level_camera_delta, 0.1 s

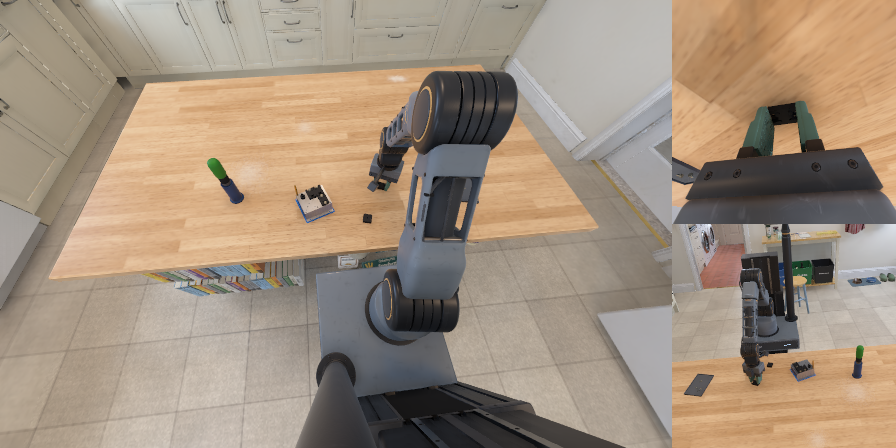R 160 627 494, -1 100 1, -94 -1 35, 30. Base. Camera 654, 0 88 47, 100 0 0

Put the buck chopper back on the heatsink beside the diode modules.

R500505499500500500500 B500500500
